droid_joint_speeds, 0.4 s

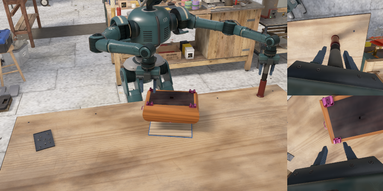R joints 101 42 -95 79 -83 93 -111, 541 -261 272, 0 0 -100, 54 84 -1, 50. L joints 77 56 -73 46 80 -89 -43, 528 548 165, 0 0 -100, 53 84 0, 54. Torso joints 402. Base. Camera 1642 -782 994, -78 35 -53, 42 91 -3

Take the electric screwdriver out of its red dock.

[0.00, 0.00, 0.00, 0.00, 0.00, 0.00, 0.00, 0.54, -0.01, 0.00, 0.00, 0.00, 0.00, 0.01, 0.00, 0.87, 0.000, 0.000, 0.000, 0.000]
